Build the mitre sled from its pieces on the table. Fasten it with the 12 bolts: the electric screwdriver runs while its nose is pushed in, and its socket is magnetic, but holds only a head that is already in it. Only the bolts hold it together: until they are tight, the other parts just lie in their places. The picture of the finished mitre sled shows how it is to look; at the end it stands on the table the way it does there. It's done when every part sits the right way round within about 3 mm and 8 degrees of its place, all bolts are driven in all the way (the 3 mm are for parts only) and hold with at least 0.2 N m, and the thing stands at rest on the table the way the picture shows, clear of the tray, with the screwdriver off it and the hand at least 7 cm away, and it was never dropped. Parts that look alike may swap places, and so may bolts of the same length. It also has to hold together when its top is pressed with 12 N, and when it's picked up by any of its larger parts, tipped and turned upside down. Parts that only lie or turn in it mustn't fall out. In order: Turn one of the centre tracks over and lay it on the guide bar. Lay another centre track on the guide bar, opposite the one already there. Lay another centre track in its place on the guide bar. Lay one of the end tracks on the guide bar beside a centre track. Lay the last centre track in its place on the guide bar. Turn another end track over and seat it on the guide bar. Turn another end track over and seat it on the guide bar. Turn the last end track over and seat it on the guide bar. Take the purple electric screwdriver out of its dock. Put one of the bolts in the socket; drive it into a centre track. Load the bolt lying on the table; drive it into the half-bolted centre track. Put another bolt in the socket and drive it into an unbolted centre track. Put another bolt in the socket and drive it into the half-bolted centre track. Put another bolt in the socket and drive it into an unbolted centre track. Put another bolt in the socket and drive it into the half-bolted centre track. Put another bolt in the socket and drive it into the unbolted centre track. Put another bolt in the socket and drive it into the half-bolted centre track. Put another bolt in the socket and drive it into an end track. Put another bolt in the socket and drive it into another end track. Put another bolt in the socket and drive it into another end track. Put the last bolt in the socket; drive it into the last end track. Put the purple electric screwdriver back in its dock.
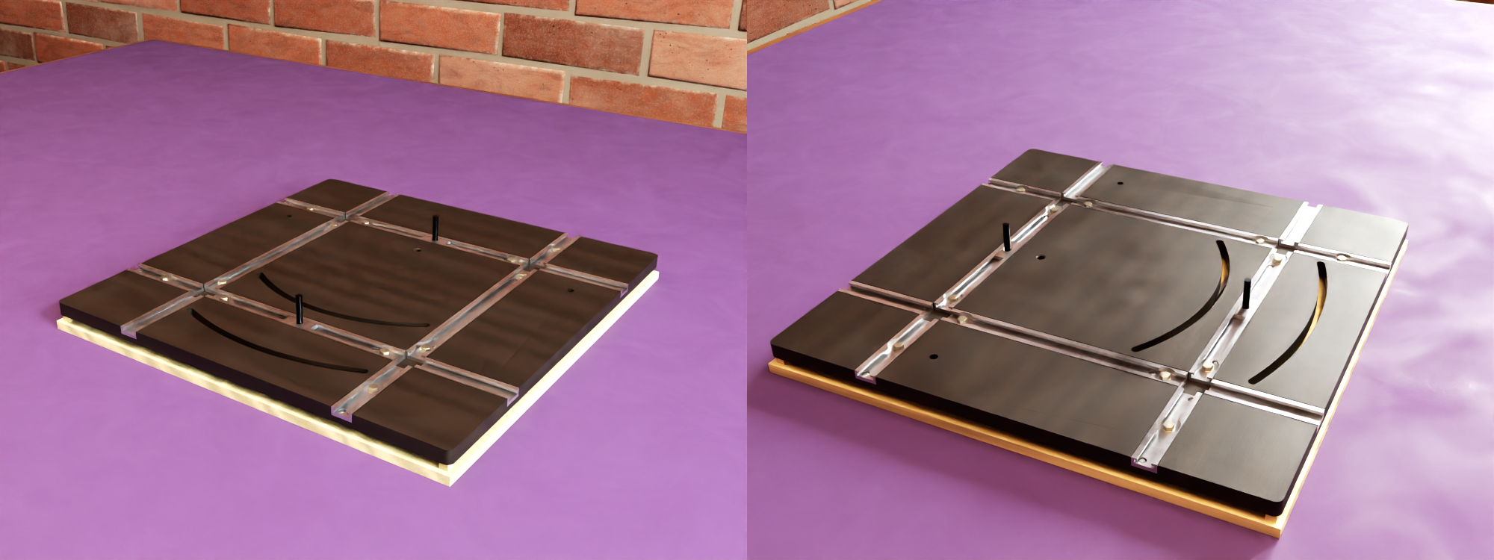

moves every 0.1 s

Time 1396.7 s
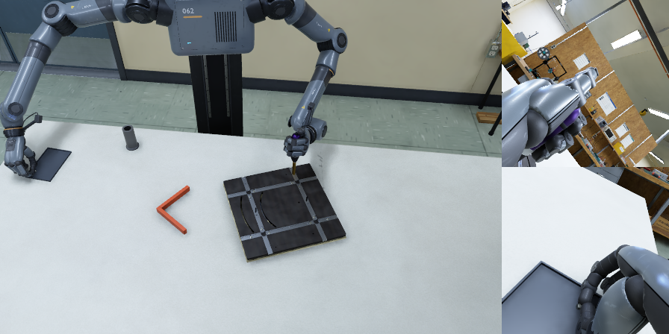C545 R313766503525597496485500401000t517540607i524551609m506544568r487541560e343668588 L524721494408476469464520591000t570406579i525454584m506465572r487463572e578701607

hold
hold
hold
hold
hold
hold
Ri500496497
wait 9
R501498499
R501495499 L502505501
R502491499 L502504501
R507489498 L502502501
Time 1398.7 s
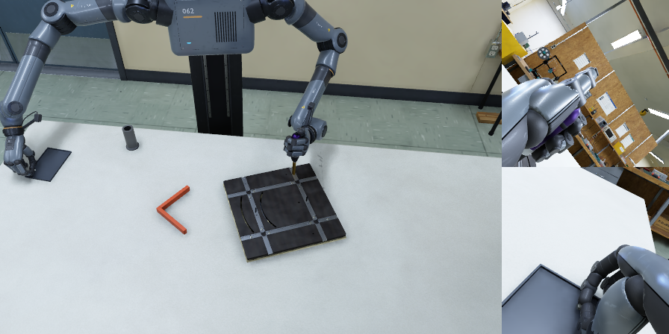C545 R313764502525597496484500401000t517540607i524551609m506544568r487541560e342666589 L524721494408476469464520591000t570406579i525454584m506465572r487463572e578701607

R515488497501499499500 L502500501
R524488497502498498500 L502497500
R533489495502497497500t502502499 L501492500
R540491494502496496500 L500487500
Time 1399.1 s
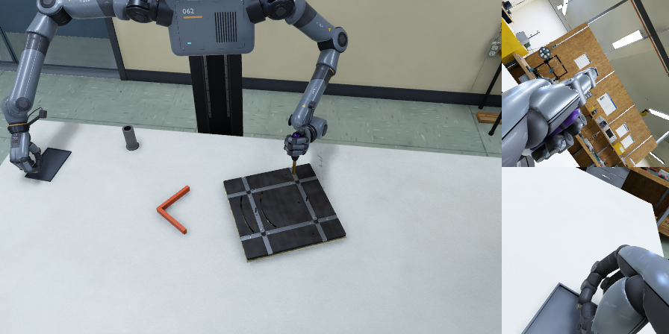C545 R323760501528596498487502401000t517540607i524551609m506544568r487541560e342658588 L525719493408475469464519591000t570406579i525454584m506465572r487463572e579701608

R546493492503495495500e500479487 L498482501501500500500
R548494492504495495500 L495482501
R548494490504496495500 L493481498
R548495490503496495500 L489482497500501500500
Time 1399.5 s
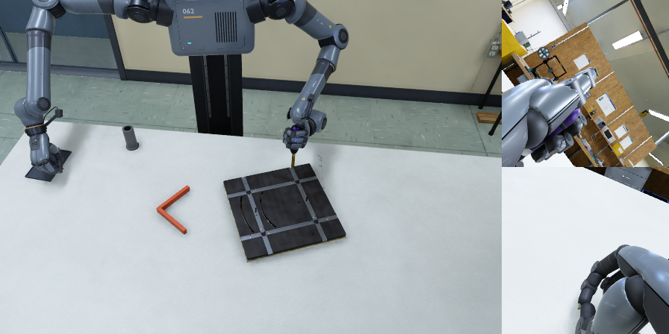C545 R345757497534594506494508400000t517539607i524551609m506544568r487541560e342649582 L523711493408475469464518591000t569406579i525454584m506465571r487463571e580699610

R547495492503495495500 L484483497500502500500
R548495493504495495500 L479484497500503500500
R550495492504496495500 L475485497500504500500
R550496491504496495500 L472487497499504499500r500499497
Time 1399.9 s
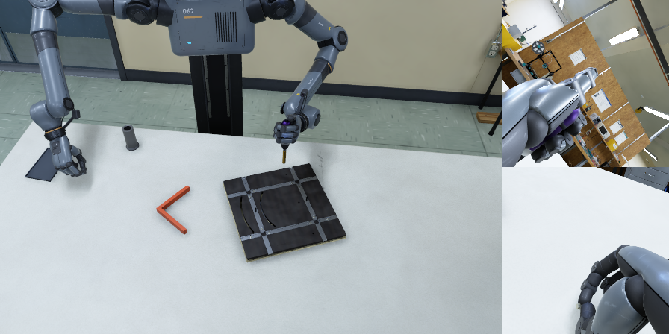C545 R366754494541590513502514401000t517539607i524551609m506544568r487541560e342647577 L514704492407474473468518593000t569406579i525454584m506465571r487463571e579701608

R549497490504496494500 L471489496499503499500
R546497490505496493500 L470492495499504500500
R542497490507497492500 L469492495499504500500
R539497491508498491500 L469492495500504499500
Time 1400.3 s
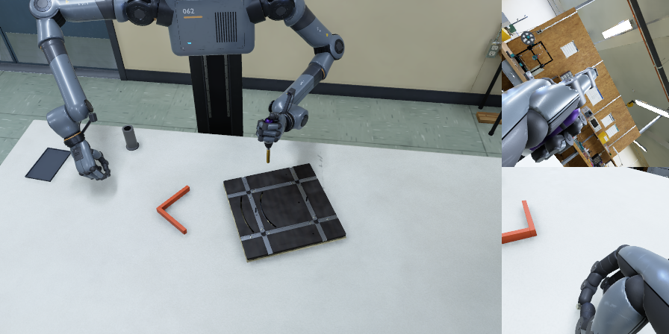C545 R387753490548584523509522403000t517539607i524551609m506544568r487541560e342656573 L501700490406473479473520594000t569406579i525454584m506465571r487463571e575706603

R536497492509498489500 L469492495500504499500
R535497493511498488500 L469492496499504500500
R535497493511498488500e507526483 L468492496499504500500
R534498493511498488500 L469492495500504499500
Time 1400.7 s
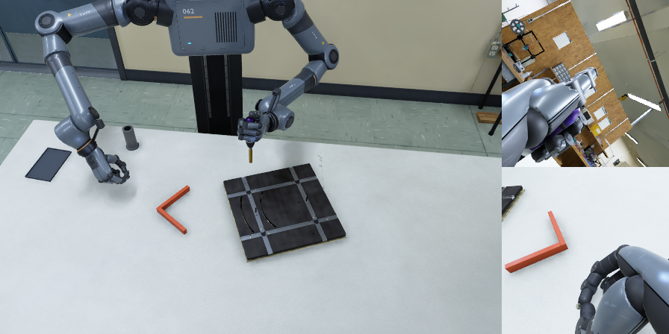C545 R403751487561570537517534408000t517539607i524551609m506544568r487541560e344668567 L486697488405473485479521596000t569406579i525454584m506465571r487463571e570712596

R534497492511498488500 L470492495500504499500
R534497493511498488500 L470492496500504500500
R534497493511499488500 L469492495499504500500
R534498493511499488500 L469493494499504500500
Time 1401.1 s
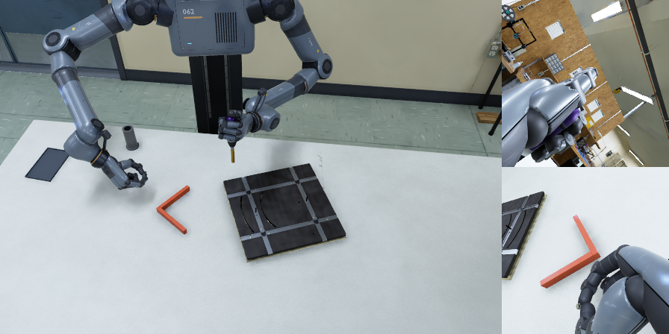C545 R419749484571550549527545415000t517539607i524551609m506544568r487541560e350680559 L473693486404472491485521597000t569406579i525454584m506465571r487463571e563717588

R534499492511498489500 L469494493500504499500
R535499493511498489500 L470495494500503499500
R535499495511499488500 L472496495500503500500
R535498495511499488500 L475498497500502500500
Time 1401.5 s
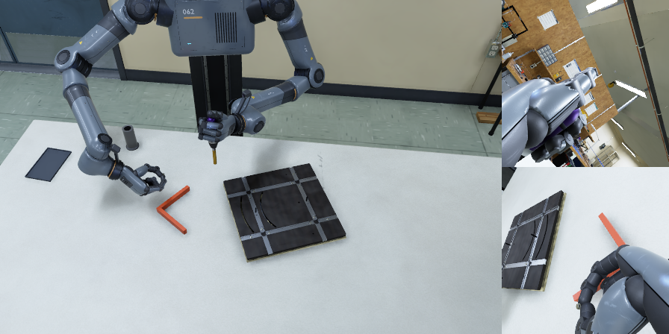C545 R434748481577527558538553425000t517539607i524551609m506544568r487541560e359690551 L459691484404472496490521597000t569406579i525454584m506465571r487463571e556720580

R536498494511499488500e525516480 L477500498500502499500
R536498494510499489500 L480502497
R535498496509499490500 L482503497499501500500
R531498499508499491500 L486505499
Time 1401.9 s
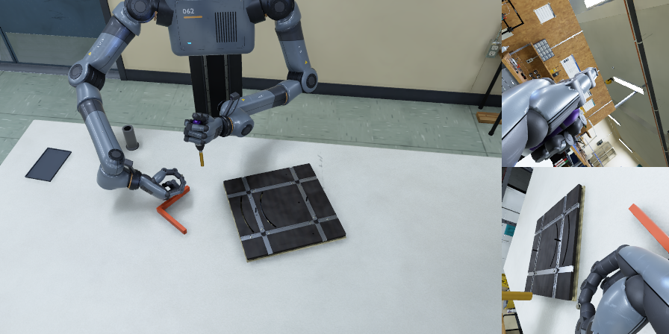C545 R450746479578504562550557434000t517539607i524551609m506544568r487541560e370697543 L450692483404471499492522597000t569406579i525454584m506465571r487463571e549722576

R525497502506499493500 L491504500500500499500
R519496504504500496500 L495503500
R515497505502500498500 L496503500
R510498505 L497503500
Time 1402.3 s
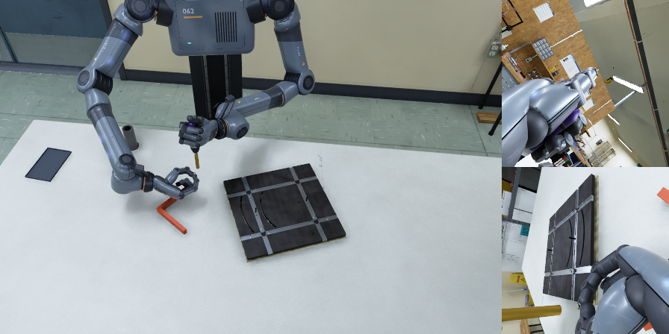C545 R460744480577493563555557439000t517539607i524551609m506544568r487541560e375700541 L447694482404472499492522597000t569406579i525454584m506465571r487463571e547722575

R505498504
R502499502 L500501500
R501499501 L500500501
hold
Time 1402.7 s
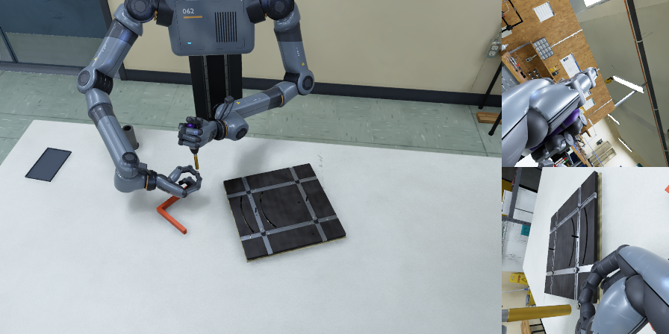C545 R461744481577493563555557439000t517539607i524551609m506544568r487541560e375701542 L446695482404472499492522597000t569406579i525454584m506465571r487463571e546722575

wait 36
L500500500
hold
L499502499
L499503499
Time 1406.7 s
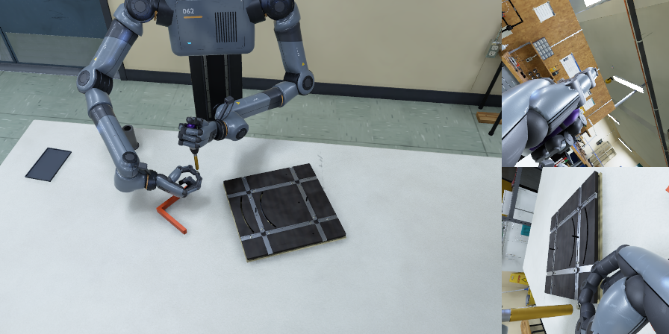C545 R461744481577493563555557439000t517539607i524551609m506544568r487541560e375700542 L446696482404472499492522597000t569406579i525454584m506465571r487463571e546722574

L499503499
L500502500499500499500
hold
hold
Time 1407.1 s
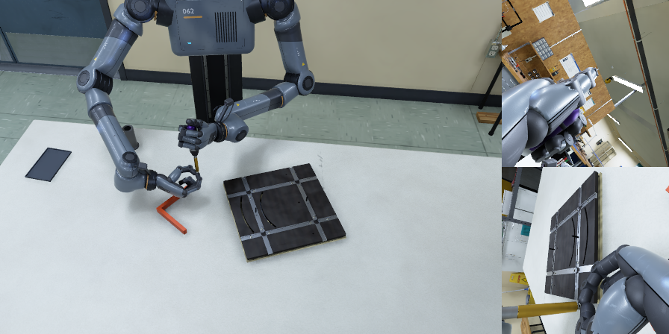C545 R461744481577493563555557439000t517539607i524551609m506544568r487541560e375700542 L446697482404472499492523597000t569406579i525454584m506465571r487463571e547722574

L500499500
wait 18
L500500501
L500501501
L500502501
Rt501502500
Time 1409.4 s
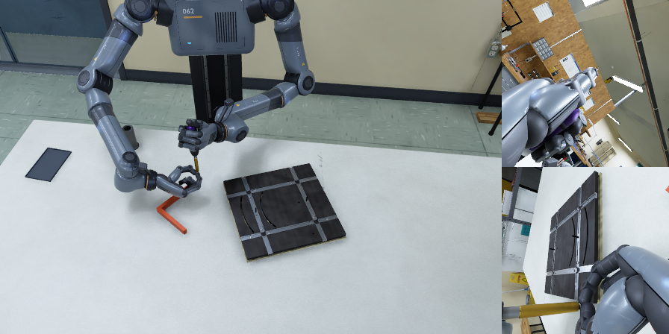C545 R461744481577493563555557439000t517539607i524551609m506544568r487541560e375700542 L446697482404472499492523597000t569406579i525454584m506465571r487463571e547722574

hold
L501500501
Ri500495496
L499500501
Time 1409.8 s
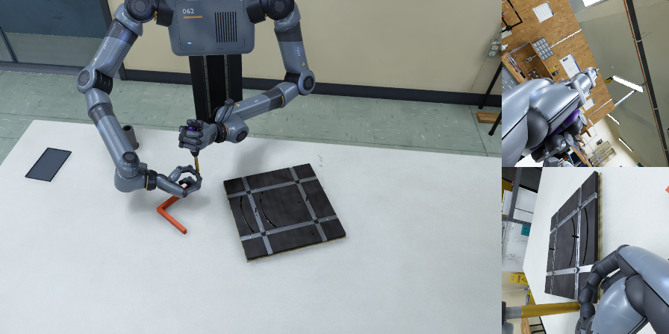C545 R461744481577493563555557439000t517539607i524551609m506544568r487541560e375700542 L446697482404472499492523597000t569406579i525454584m506465571r487463571e547722574

L498500500
hold
R500501500501500500500 L499500499
L500500498
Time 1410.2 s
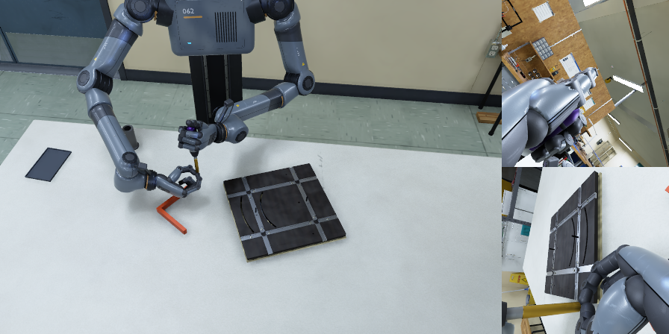C545 R461744481578493563555557439000t517539607i524551609m506544568r487541560e375701542 L446698482404472499492523597000t569406579i525454584m506465571r487463571e547722574

L501500499
L502500500
L502500502
R500499501 L501500502
